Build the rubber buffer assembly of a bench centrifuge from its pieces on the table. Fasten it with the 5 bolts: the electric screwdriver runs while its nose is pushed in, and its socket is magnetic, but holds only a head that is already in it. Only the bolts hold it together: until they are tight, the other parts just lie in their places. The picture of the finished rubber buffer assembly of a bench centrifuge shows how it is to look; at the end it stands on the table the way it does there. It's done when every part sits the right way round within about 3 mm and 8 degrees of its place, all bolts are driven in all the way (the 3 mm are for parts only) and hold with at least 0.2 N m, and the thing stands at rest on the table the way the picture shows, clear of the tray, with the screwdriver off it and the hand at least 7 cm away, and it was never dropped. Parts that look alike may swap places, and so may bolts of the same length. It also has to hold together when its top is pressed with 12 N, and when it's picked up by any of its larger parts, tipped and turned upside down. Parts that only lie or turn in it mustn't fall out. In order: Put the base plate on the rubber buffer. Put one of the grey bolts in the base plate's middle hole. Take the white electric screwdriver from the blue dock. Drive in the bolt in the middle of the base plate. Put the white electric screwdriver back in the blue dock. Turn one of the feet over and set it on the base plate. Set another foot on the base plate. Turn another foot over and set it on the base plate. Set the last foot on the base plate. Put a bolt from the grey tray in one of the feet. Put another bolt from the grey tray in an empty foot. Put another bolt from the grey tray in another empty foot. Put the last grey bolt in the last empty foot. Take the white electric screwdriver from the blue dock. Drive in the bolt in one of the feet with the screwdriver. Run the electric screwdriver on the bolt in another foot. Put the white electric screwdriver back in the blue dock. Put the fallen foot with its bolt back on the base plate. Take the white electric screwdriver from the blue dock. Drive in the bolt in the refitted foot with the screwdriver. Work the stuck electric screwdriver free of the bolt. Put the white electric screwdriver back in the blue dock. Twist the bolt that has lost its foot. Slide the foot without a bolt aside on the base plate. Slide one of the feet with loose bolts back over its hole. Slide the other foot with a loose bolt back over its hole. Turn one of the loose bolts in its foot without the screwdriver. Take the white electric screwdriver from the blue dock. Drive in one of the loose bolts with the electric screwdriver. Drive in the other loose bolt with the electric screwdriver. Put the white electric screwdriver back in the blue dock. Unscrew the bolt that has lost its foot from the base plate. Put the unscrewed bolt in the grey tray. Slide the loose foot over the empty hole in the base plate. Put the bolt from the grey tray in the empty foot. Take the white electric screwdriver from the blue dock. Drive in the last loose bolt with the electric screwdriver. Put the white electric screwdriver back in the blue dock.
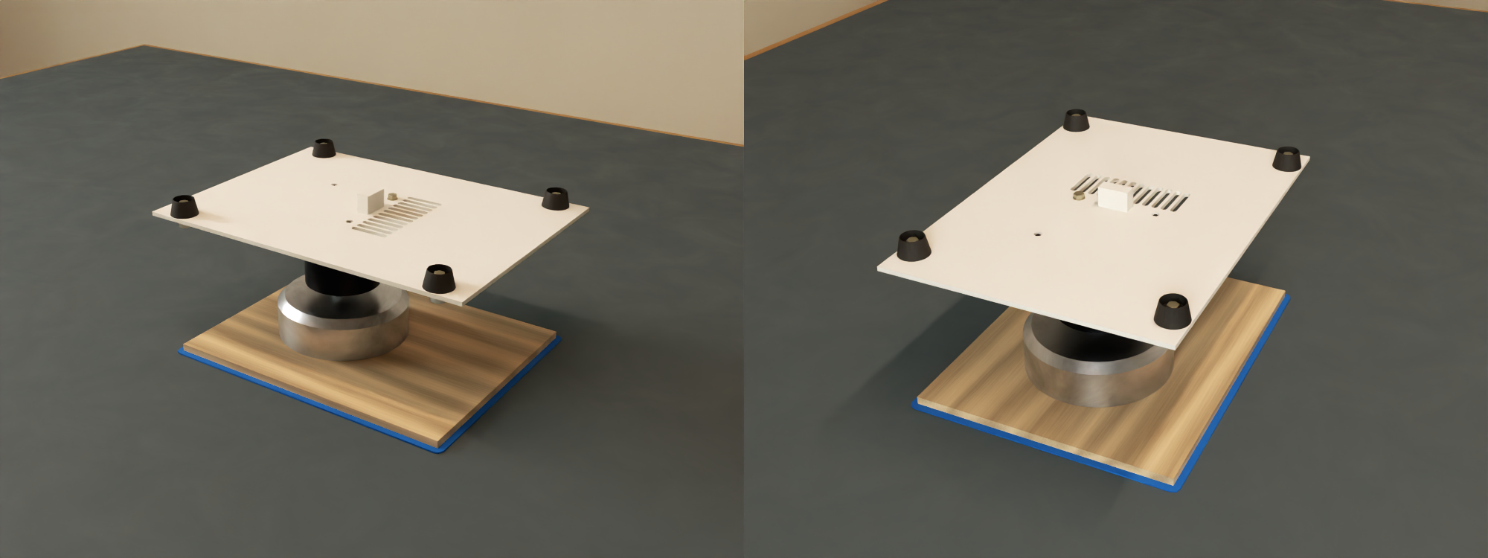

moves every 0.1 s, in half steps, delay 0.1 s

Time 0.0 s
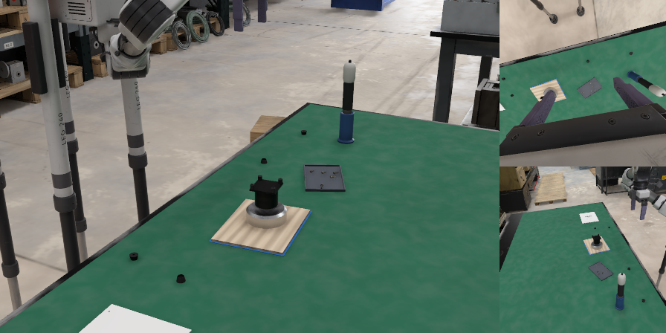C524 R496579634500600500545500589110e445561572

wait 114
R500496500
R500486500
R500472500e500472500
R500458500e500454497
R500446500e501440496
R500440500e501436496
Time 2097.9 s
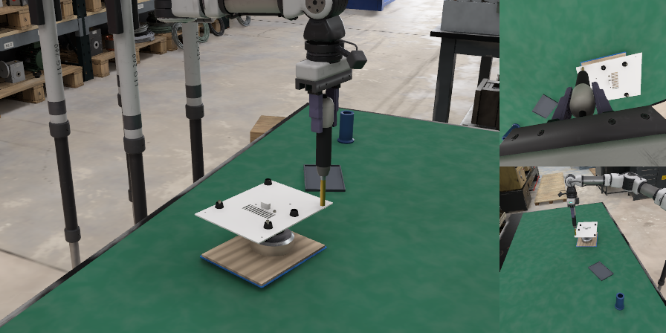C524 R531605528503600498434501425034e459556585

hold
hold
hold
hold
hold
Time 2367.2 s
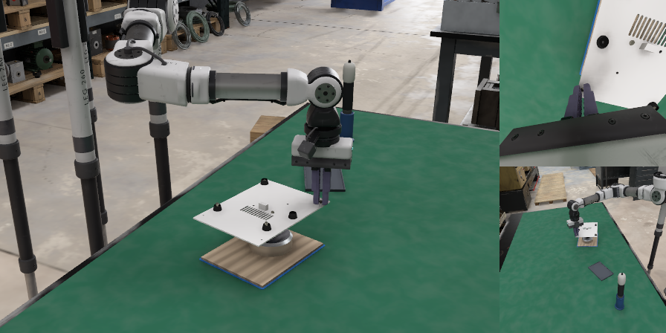C524 R531645530502600500401502513006e441583540

hold
hold
hold
hold
R500500500500500500514
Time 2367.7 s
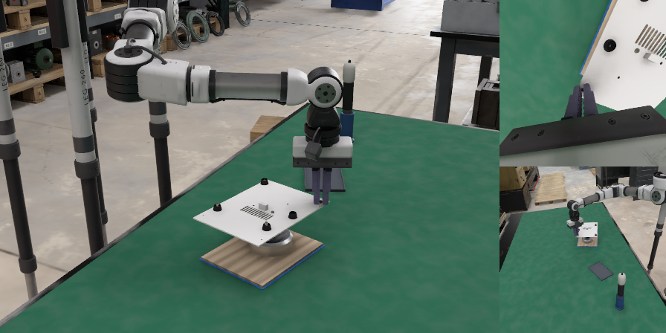C524 R531645530502600500400502506006e441582540

R500500500500500500508
hold
hold
hold
hold
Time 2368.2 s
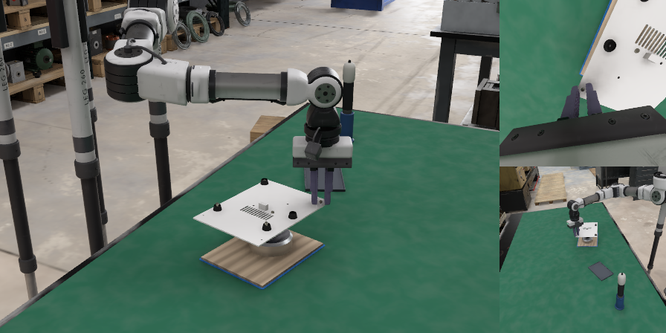C524 R531645530502600500400502506014e441582540

hold
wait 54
R500498500500514500500
R500496500500530500500
R500496500500528500500
hold
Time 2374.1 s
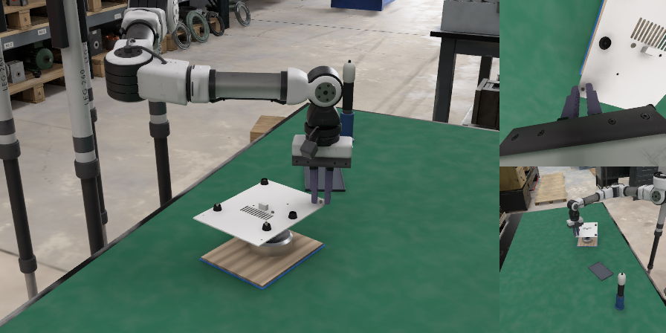C524 R531644530502600500402502520014e441582540

hold
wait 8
R500498500500500500486
hold
hold
hold
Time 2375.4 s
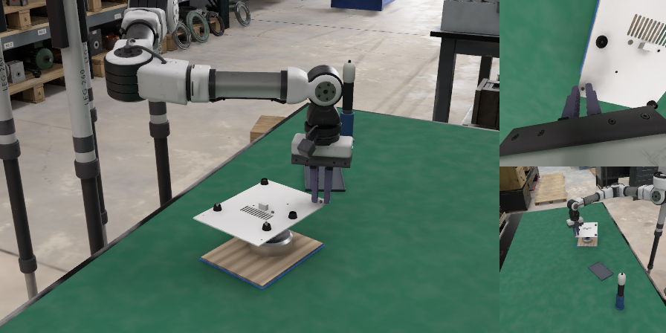C524 R531644530502600500402502521005e441582540

hold
hold
hold
hold
hold
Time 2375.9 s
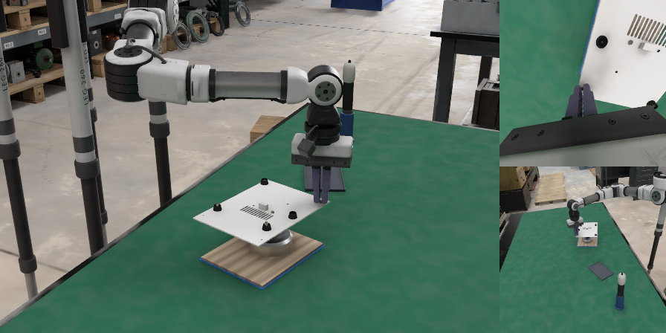C524 R531644530502600500402502521004e441582540

hold
hold
hold
hold
R502500501500492500500
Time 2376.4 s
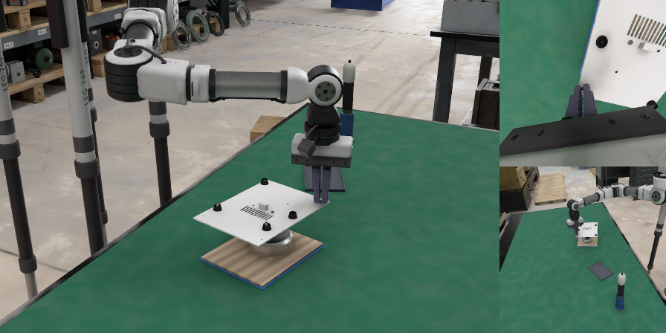C524 R531644530502600500402502521004e441582540

R502500501500482500500
R502500501500474500500
R500500500500476500500
R500500500500484500500
hold
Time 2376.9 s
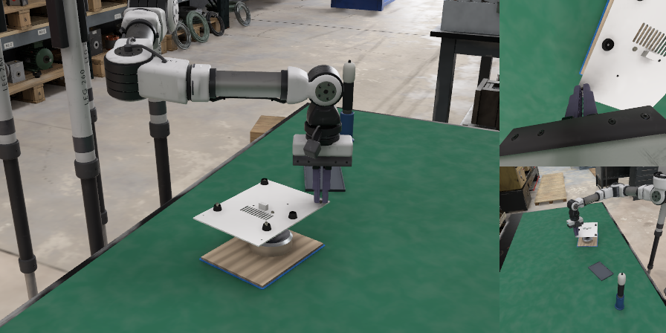C524 R531644530501600500400501505004e441582540

hold
hold
hold
hold
hold
